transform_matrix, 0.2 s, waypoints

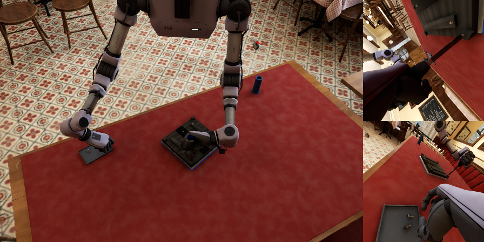R 409 -357 38, 0 -1 -100, -16 99 -1, 5, tips 16 32 109, 22 61 110, 5 43 74, -11 40 66, -27 38 60. L 501 34 183, 76 -64 -11, 65 75 16, 0, tips 35 -64 103, 21 -39 66, 5 -38 67, -11 -33 63, -26 -31 59. Base. Camera 1161 96 1205, -63 -6 -77, -9 100 0
right matrix: -0.987 -0.163 -0.004 0.409 -0.163 0.987 -0.007 -0.357 0.005 -0.007 -1.000 0.038; gripper: 0.005; thumb: 0.016 0.032 0.109; index: 0.022 0.061 0.110; middle: 0.005 0.043 0.074; ring: -0.011 0.040 0.066; little: -0.027 0.038 0.060
left matrix: 0.021 0.646 0.763 0.501 0.196 0.746 -0.637 0.034 -0.980 0.163 -0.111 0.183; gripper: 0.000; thumb: 0.035 -0.064 0.103; index: 0.021 -0.039 0.066; middle: 0.005 -0.038 0.067; ring: -0.011 -0.033 0.063; little: -0.026 -0.031 0.059
base: 0.000 0.000 0.000

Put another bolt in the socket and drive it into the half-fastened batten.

right matrix: -0.987 -0.163 -0.004 0.408 -0.163 0.987 -0.007 -0.357 0.005 -0.006 -1.000 0.038; thumb: 0.015 0.032 0.109; index: 0.022 0.061 0.109; ring: -0.011 0.040 0.065; little: -0.027 0.038 0.059
left matrix: 0.025 0.647 0.762 0.498 0.189 0.746 -0.639 0.034 -0.982 0.160 -0.104 0.184; thumb: 0.035 -0.065 0.102; index: 0.020 -0.045 0.059; middle: 0.007 -0.046 0.056; ring: -0.010 -0.041 0.055; little: -0.027 -0.041 0.048
